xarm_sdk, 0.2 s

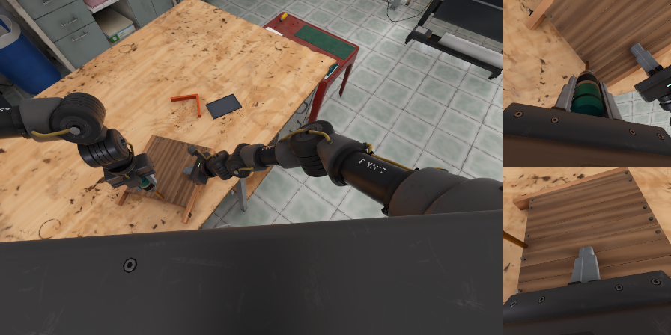R 475 218 47, 25 74 -63, 95 -32 0, 0. L 376 304 177, -1 0 -100, 34 -94 0, 35. Base. Camera 109 -5 796, 44 -3 -90, -6 -100 0
right.set_servo_cartesian([474.6, 218.4, 47.4, -179.8, -51.3, 71.4])
right.set_gripper_position(0)
left.set_servo_cartesian([376.0, 303.8, 176.9, -179.8, 0.4, 20.1])
left.set_gripper_position(272)
base.move(0.0, 0.0, 0.0)

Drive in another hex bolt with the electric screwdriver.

right.set_servo_cartesian([475.0, 216.9, 39.4, -179.7, -50.2, 71.3])
left.set_servo_cartesian([376.3, 304.7, 172.8, -179.9, 0.8, 20.1])
left.set_gripper_position(154)
